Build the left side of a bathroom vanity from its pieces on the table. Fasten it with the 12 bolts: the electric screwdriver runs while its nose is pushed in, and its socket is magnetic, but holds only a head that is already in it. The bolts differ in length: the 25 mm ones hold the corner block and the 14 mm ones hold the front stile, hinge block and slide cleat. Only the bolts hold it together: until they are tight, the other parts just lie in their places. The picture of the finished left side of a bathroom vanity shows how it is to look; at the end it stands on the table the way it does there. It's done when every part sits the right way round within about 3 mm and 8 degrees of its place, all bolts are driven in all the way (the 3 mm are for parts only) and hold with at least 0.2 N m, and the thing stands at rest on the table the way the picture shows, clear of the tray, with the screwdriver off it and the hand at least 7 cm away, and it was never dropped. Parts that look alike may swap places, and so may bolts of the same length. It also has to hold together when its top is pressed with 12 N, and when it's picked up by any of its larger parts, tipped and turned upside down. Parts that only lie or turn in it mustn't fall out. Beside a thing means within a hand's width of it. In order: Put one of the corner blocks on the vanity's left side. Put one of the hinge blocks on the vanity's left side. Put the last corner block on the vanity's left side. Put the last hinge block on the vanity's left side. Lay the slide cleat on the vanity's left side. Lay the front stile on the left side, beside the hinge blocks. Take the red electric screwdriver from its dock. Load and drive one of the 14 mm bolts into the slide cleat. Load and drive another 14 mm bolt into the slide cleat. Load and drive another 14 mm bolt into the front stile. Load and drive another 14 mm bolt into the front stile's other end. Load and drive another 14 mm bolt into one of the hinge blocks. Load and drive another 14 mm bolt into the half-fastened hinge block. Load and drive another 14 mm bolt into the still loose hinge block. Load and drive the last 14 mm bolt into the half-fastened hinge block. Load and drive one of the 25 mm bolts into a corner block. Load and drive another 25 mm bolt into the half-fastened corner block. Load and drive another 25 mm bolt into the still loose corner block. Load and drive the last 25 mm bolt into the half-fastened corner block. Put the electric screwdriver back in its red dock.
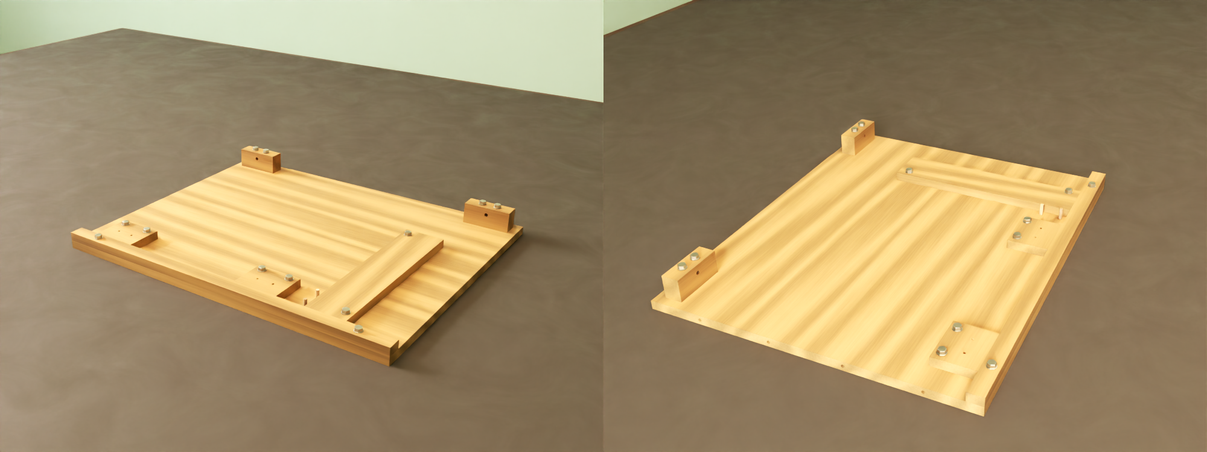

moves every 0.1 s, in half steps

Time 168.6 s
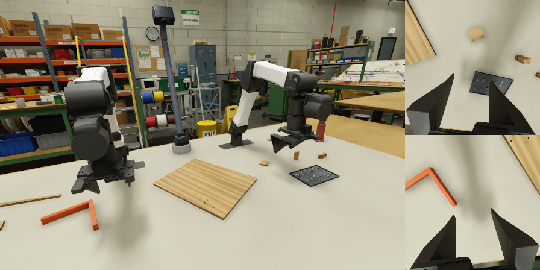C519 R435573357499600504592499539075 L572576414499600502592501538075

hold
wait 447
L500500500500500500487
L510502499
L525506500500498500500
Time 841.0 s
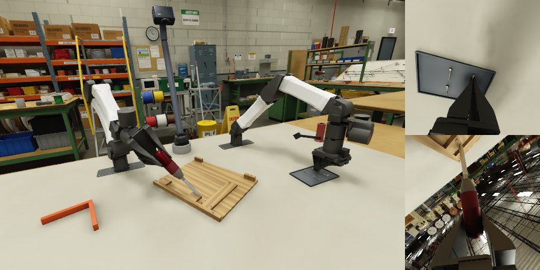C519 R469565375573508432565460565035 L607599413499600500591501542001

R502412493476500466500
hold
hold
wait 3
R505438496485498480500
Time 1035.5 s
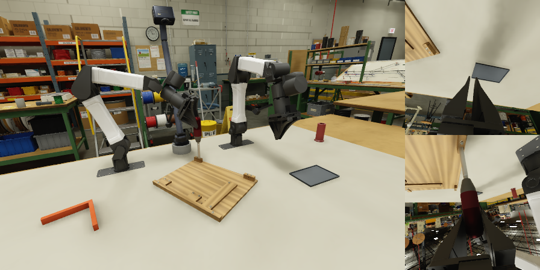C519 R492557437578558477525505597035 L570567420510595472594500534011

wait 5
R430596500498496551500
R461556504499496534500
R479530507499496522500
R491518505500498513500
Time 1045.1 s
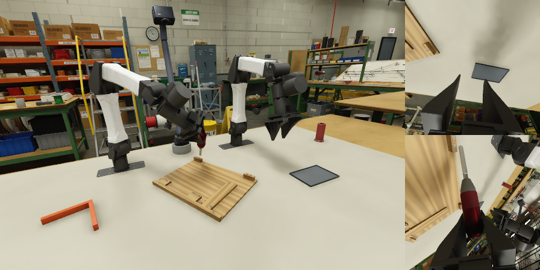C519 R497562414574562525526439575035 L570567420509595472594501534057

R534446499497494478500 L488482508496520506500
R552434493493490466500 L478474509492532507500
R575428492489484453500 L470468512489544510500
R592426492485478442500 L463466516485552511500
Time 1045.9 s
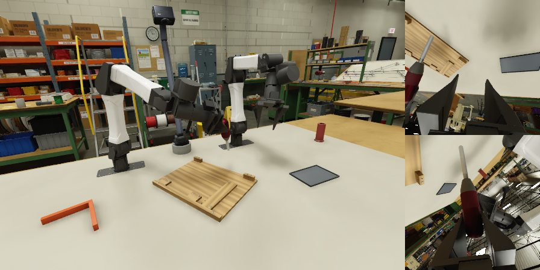C519 R520550411590529533485449585035 L559557425479590461597513478057

R563424517472470434500 L456458515473554509500
R554426522470472434500 L452456514469552508500
R540428527468472435500 L451454512466550507500
R529430530466472436500 L454454513464548506500
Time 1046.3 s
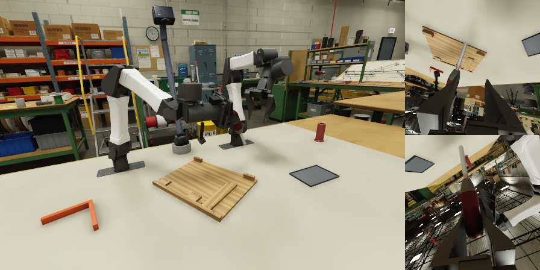C519 R530543415588501548454476586035 L549548428457578455580509441057

R518436530467474439500 L458456514466544505500
R511442528468478443500 L460460511468538506500
R506450523473484450500 L467466509472530505500
R501456521478488461500 L477472506478520503500
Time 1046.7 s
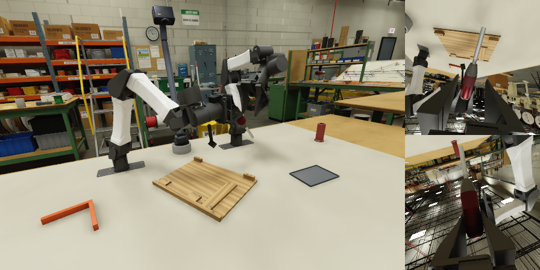C519 R533539420579487560440502580035 L542542430444568452564498423057

R498460513484494470500 L484482503486512503500
hold
L498494501498502501500
R500462500
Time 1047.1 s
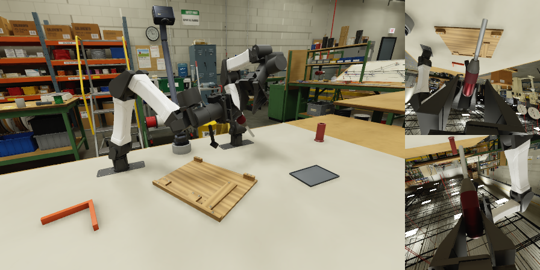C519 R532539421577486562438507579035 L540540430442566452561496421057

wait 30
L498500501
L495508497
L491516492500500500500
L480526485502502499500
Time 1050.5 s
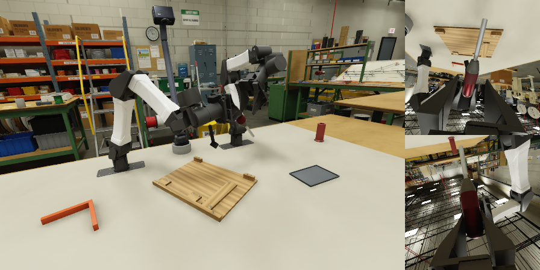C519 R532539421577486562438507579035 L540542430442565452561496421057

L475530481
L474530479
L477526482
L483520487500500500500
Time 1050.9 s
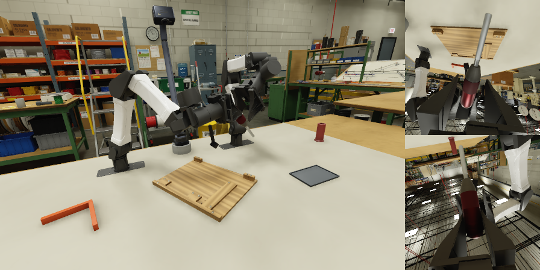C519 R532539421577486562438507579035 L535547426441566453560496420057

L491512492
L497506497
hold
hold
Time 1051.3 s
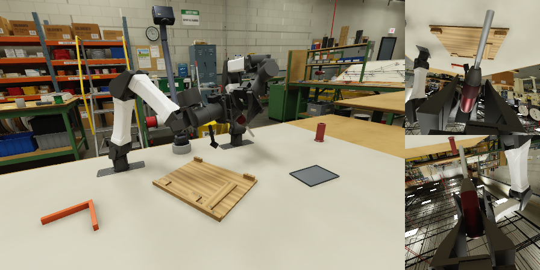C519 R532539421577486562438507579035 L534548425441566453560496420057

L500502500502500499460
L500502500502500499460
L500502500500500500460
L500502500500500500465
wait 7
R500468500493500485500 L497498499
R501478502494500489500 L496494495496502499500
R502488506496498493500 L496488493492502501500
R501498502497500499500 L494484489490502501500
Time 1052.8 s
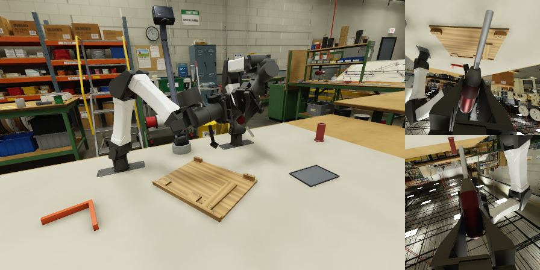C519 R532539421577486562438507578035 L534548425441566453560496420035

R501502502500498500517 L494482487
R500504500
hold
L496480489488502502500
hold
R503504501
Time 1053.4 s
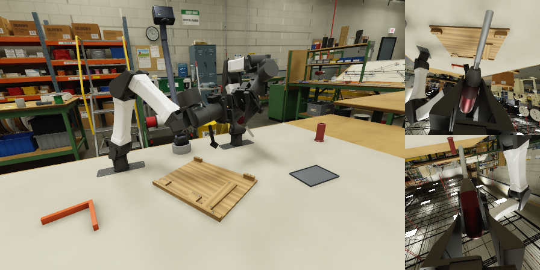C519 R532539421577486563438507578052 L534548425441566453560496420035

L494482487
hold
hold
L496480489
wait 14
R499502498
R491500492 L492476488
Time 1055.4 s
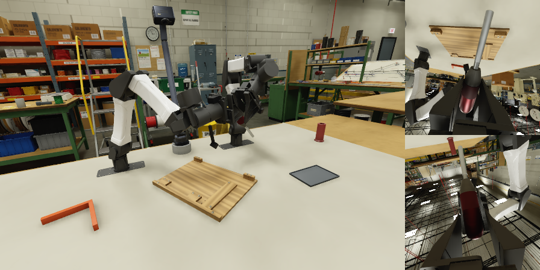C519 R532539421577486563438507578052 L534548425441566453560496420035

R480500484 L491476486486502503500
R464502468 L499478484486500503500
R453504454502502499523 L509482478487496504500
R451504442505508503500 L523486469487490504500
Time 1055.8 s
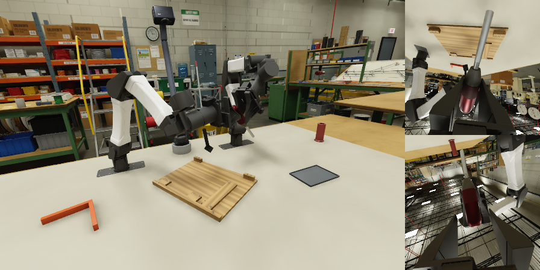C519 R526541414577486562438505578074 L535548423442565451562496421035

R458504430509516508500 L547488457484478503500
R473500412513528513500 L572486444480468503500
R488498401518536515500 L591482438478460503500
R494504392522544522500 L609480440475456502500
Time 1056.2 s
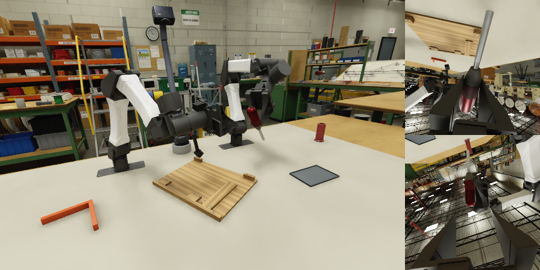C519 R522542397589488544454492589075 L550550416455561435579493439035

R492510389523548526500 L616476449475456500500
R483514386522550528500 L621474459472456499500
R473518389520550529500 L623472470472458499500
R461524395519550532500 L626468481472458497500
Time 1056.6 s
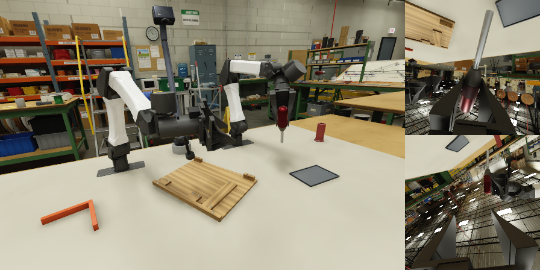C519 R518546376599503513489472595075 L572550411477554419594489466035

R448528401517548532500 L630464490473460494500
R435532408518546534500 L629462501473462494500
R427536415516546537500 L630462509472462492500
R417540429515544539500 L629462520472462491500
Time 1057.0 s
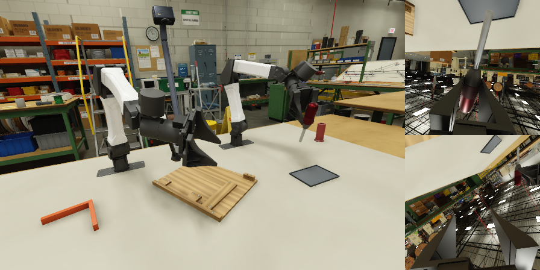C519 R508553361596523488521463591075 L593549413499547412599487492035

R406540441516542541500 L626458530471462489500
R396536455516540541500 L620454538472464486500
R391534465516538541500 L616450545473466484500
R387530479514534542500 L610446552473466484500
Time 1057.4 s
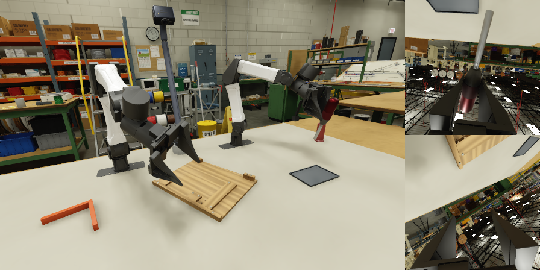C519 R487563351577554466557465574075 L618548424527537411596486524035

R382526489514530542500 L604444558475468481500
R375520499516528541500 L602442565475468481500
R377516510516526541500 L598442573476468479500
R378510520516524541500 L594442578478468478500
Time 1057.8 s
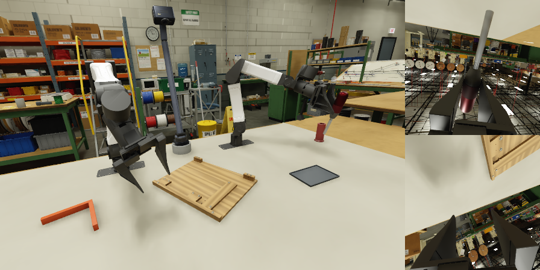C519 R464568351552576462577477559075 L636545438549527417587488548035

R381504529518520540500 L585442585479468475500
R382498537518518540500 L579442592481468475500
R389494541517516539500 L572442601482468472500
R400490542516514537500 L565440607484468472500
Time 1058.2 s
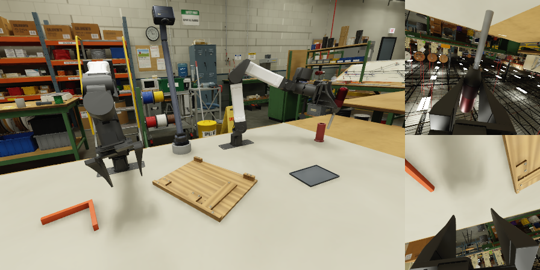C519 R442568358526591467588492547075 L649543456568517428574489567035

R415488537516510530500 L559436613484468472500
R438488529511506521500 L551434616486468471500
R460488520506504513500 L543434616487470468500
R480490509 L534438607492472469500
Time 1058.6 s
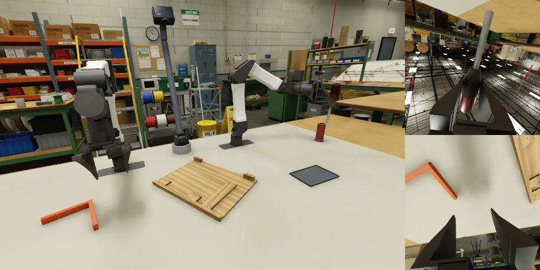C519 R432567364512596474590500543075 L657540478582506444557492582035

L524444591494478470500
L514454567497484473500
R497496499 L508460544498490475500
L504464524
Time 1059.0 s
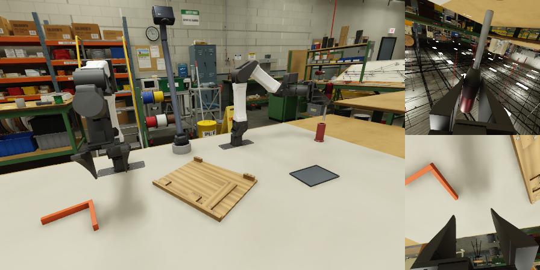C519 R432567364512596474590500543075 L659541490588500453547493588035

L503462509
hold
hold
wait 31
L503452501
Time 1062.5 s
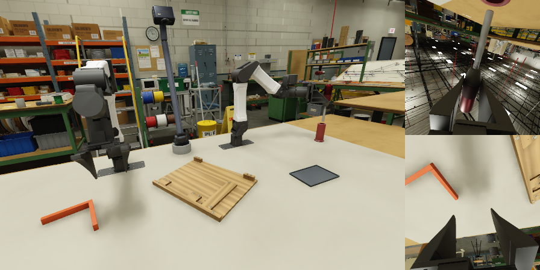C519 R431567364512596474590500543075 L659542491588500453547493588035

L503456501
L503462501
L503470501
L503480503506500481500
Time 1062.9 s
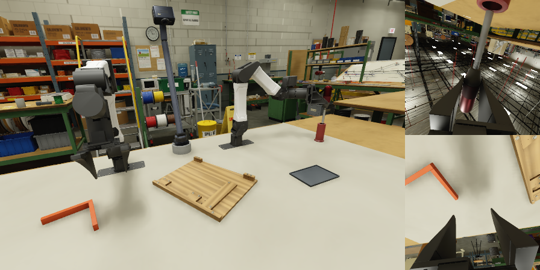C519 R431567364512596474590500543075 L658545491588500453547493588035

L504492505
L506504504
L506516504
L506520504
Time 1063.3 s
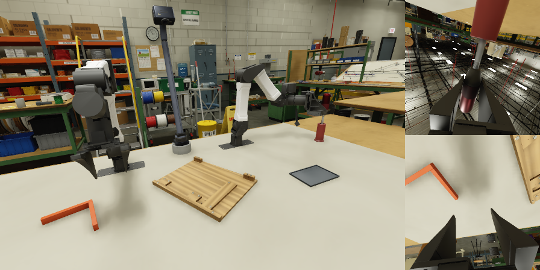C519 R431567364512596474590500543075 L658555491588500453547493588035

L508514504
L508500504
L508484504
L507468502
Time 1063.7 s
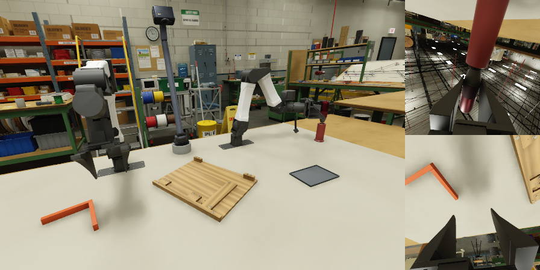C519 R431567364512596474590500543075 L658564492588501453547493588035

L507458502
hold
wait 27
L507456502
L508458499
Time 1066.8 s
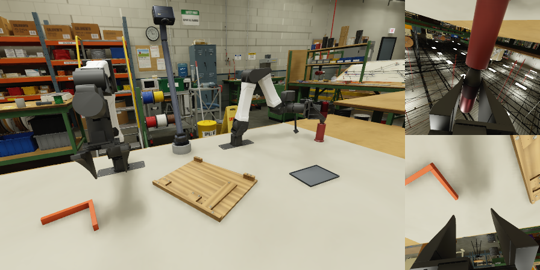C519 R431567364512596474590500543075 L658565491588500453547493588035

L508460497
L508460497
L508460499
L508460504
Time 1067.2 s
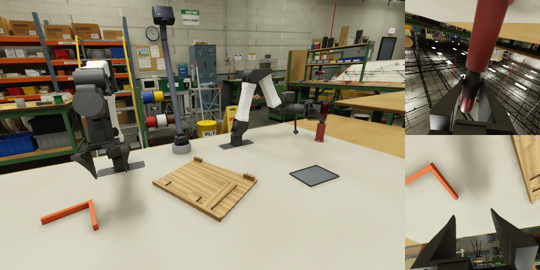C519 R431567364512596474590500543075 L658566491588500453547493588035

L506462506
L506464504
L506464504
L508464504
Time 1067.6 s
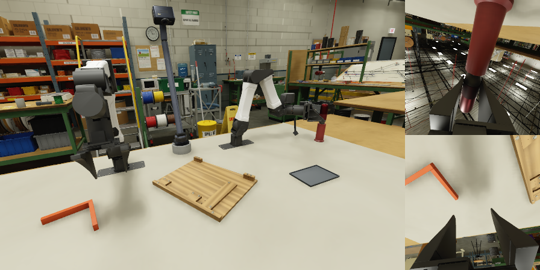C519 R431567364512596474590500543075 L658567491588500453547493588035

L508464504
L508466504
L507466502
hold
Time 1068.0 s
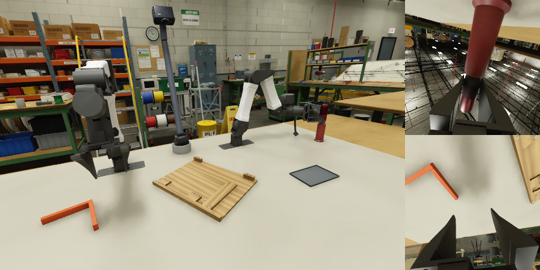C519 R431567364512596474590500543075 L658568492588499453547492588035

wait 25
L505466503
L503474501503500489500
L500486500502500493500
L498498501501500497500
L496508501499500503525
L496510501
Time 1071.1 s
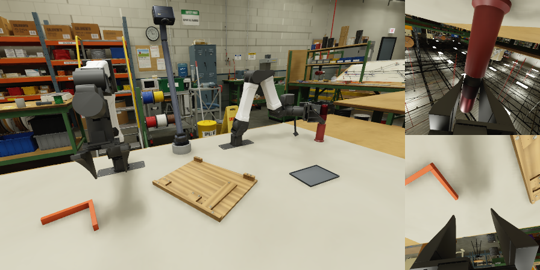C519 R431567364512596474590500543075 L658569492588499453547492588046

hold
L498508501
hold
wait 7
L496506501
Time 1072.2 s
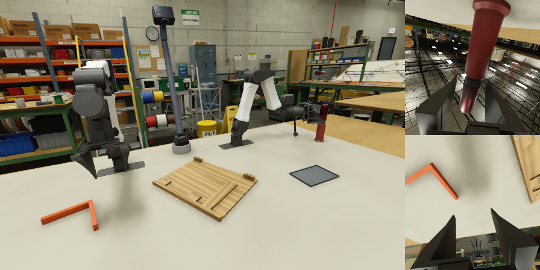C519 R431567364512596474590500543075 L658569491588499453547492588060

L491502503
L484498508499500498500
L469492515501500497500
L457488523
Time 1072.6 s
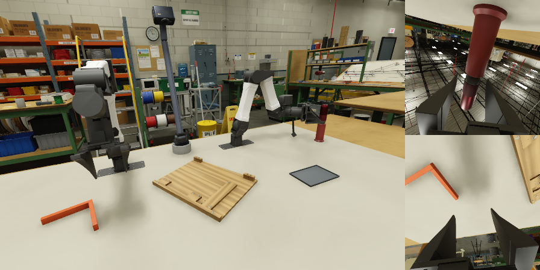C519 R431567364512596474590500543075 L655570493588500453547493588060

L446476527
L442468530500500500500
L444458527
L450452521
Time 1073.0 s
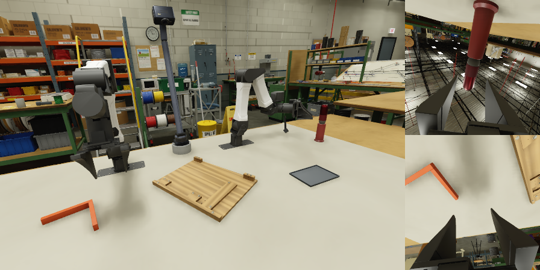C519 R431567364512596474590500543075 L645564498588499453546492588060

L460458513
L469470508
L482488504499502503500
hold
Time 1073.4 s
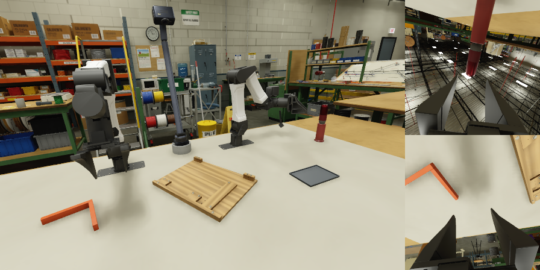C519 R431567364512596474590500543075 L640557501588499453547491588060

L496500499
hold
hold
hold
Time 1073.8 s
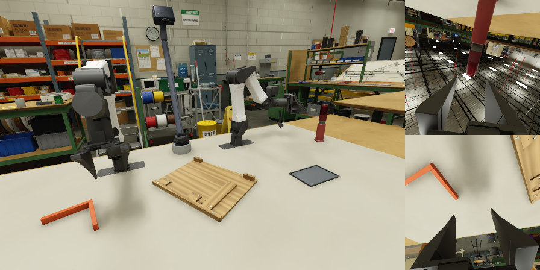C519 R431567364512596474590500543075 L639557501588500453547492588060

hold
hold
hold
hold
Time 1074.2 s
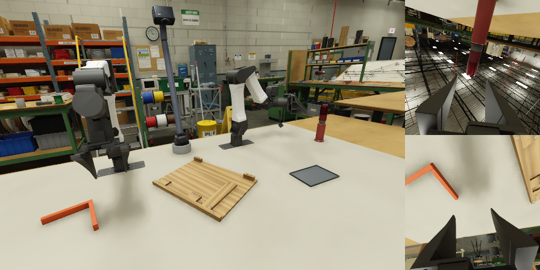C519 R431567364512596474590500543075 L639557501588500453547492588060

hold
hold
hold
hold
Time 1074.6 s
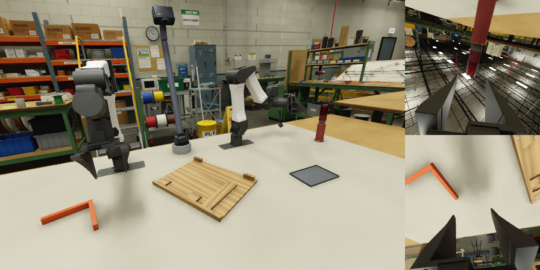C519 R431567364512596474590500543075 L639557501588500453547492588060

done
